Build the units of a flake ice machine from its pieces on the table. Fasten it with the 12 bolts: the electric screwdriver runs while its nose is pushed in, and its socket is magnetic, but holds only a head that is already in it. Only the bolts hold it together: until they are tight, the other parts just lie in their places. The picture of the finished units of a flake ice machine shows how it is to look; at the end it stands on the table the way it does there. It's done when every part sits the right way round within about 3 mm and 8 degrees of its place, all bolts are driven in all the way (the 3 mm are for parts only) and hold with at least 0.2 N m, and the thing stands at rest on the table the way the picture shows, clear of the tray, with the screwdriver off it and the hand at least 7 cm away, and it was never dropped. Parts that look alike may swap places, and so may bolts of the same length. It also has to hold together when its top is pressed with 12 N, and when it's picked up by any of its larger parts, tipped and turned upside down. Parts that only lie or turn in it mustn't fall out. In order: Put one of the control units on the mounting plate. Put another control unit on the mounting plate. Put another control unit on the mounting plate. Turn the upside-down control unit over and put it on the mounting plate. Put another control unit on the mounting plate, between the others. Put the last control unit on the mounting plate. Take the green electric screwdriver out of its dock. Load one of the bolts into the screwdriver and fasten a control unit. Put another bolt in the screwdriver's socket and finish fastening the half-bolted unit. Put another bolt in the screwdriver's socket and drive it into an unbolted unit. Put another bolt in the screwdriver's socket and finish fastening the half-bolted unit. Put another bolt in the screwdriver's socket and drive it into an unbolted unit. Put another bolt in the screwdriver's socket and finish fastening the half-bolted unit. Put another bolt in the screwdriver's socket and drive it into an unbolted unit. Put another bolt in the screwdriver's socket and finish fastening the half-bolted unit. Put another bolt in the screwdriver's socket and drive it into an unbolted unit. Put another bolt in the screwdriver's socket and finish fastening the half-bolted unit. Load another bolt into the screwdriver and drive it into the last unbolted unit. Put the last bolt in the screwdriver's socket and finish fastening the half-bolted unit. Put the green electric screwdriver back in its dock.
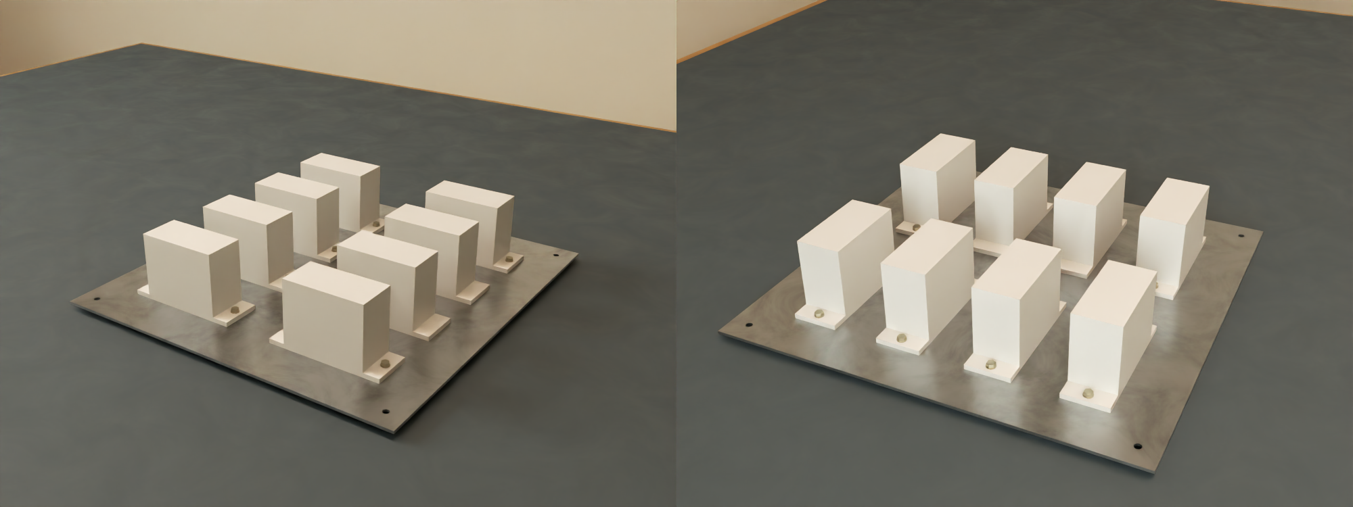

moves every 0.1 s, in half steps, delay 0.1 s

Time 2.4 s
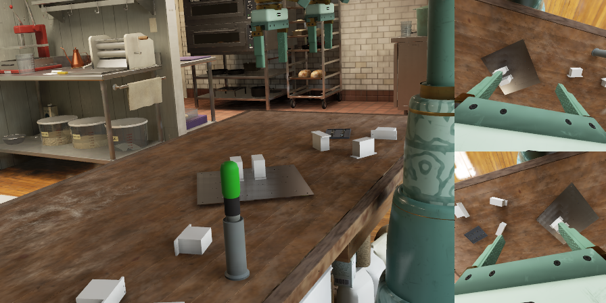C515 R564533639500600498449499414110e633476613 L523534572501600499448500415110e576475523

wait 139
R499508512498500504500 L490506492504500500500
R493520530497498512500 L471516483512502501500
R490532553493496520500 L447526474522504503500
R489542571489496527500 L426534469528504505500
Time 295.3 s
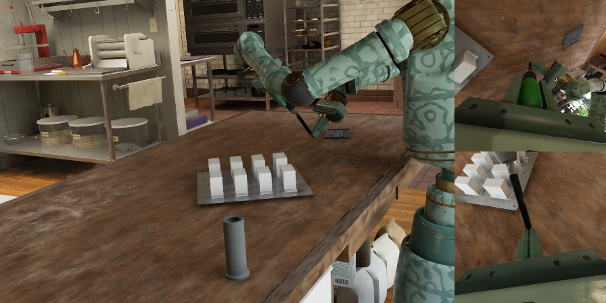C515 R561605670437570468453498588002e652555732 L541571659551581529556443560034e541551582

L504502500
L500496498
R500496500
hold
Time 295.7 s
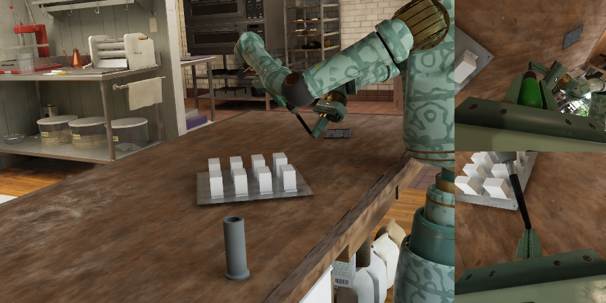C515 R561605670437570468453498588002e652555732 L541571659551581529556443560034e542551582

L502498500
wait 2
L502498500
L502502502
L504506502
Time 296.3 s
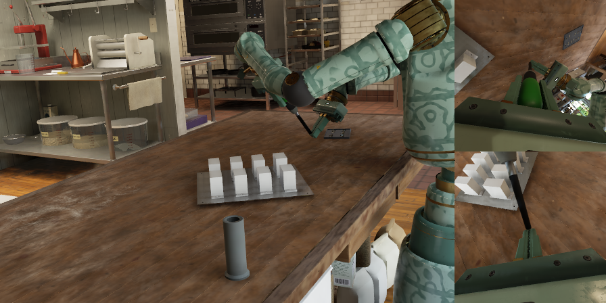C515 R562605670437570468453498588002e653554732 L541571659551581529556443560034e542551582

L506508502
L508510502
hold
R498492496 L506504502
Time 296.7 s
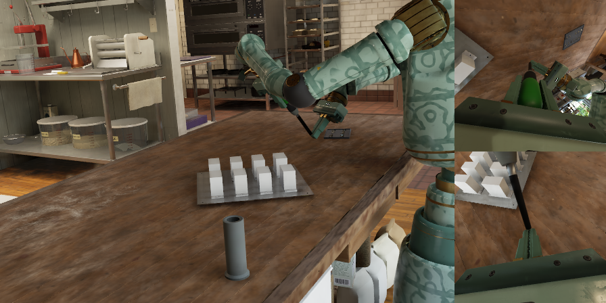C515 R562606670437571468453498588002e653555732 L541573659551581529556443560034e542552582

hold
hold
L502498500
L500494498500500500500
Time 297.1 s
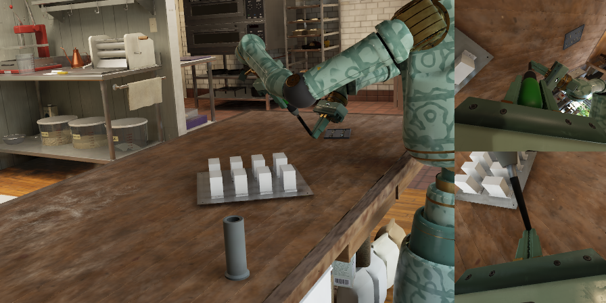C515 R562606670437571468453498588002e653555732 L542573659551581529556443560034e542552582

L500494498
L500496500
L500496500
hold
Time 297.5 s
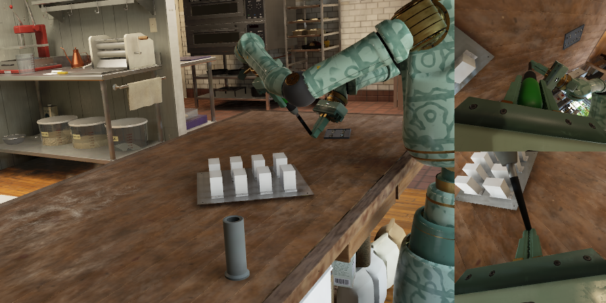C515 R562605670437571468453498588002e653555732 L541572659551581529556443560034e542551582

hold
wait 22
R500500498500500500514
R500500498500500500512 L502498498
L502496498
